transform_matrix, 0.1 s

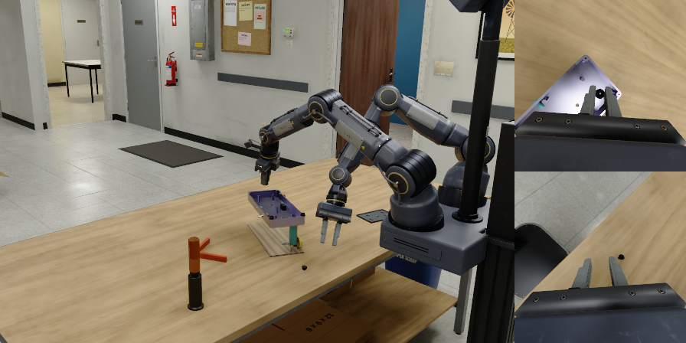R 319 237 98, -22 49 -84, 66 71 24, 30. L 713 150 198, 34 -21 -92, 23 -93 29, 14. Base. Camera -645 1482 793, 70 -66 -28, -69 -73 1
right matrix: -0.721 0.658 -0.217 0.319 0.502 0.712 0.491 0.237 0.478 0.244 -0.844 0.098; gripper: 0.030
left matrix: 0.914 0.228 0.336 0.713 0.308 -0.928 -0.208 0.150 0.264 0.293 -0.919 0.198; gripper: 0.014
base: 0.000 0.000 0.000

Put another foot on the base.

right matrix: -0.621 0.766 -0.165 0.332 0.693 0.635 0.341 0.274 0.367 0.097 -0.925 0.082
left matrix: 0.893 0.118 0.435 0.745 0.168 -0.983 -0.078 0.168 0.418 0.143 -0.897 0.197; gripper: 0.012
